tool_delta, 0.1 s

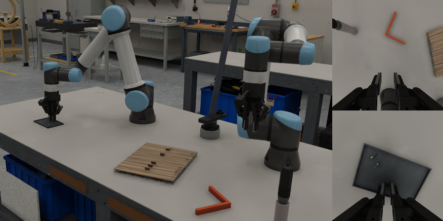R -599 668 2011, -3 100 -3, -92 -1 39, 11. L 304 427 1272, 0 100 -2, -75 1 66, 28. Camera 698, 1 29 96, 100 -3 0

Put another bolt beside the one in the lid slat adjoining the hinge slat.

R498500500500501500500 L500500500
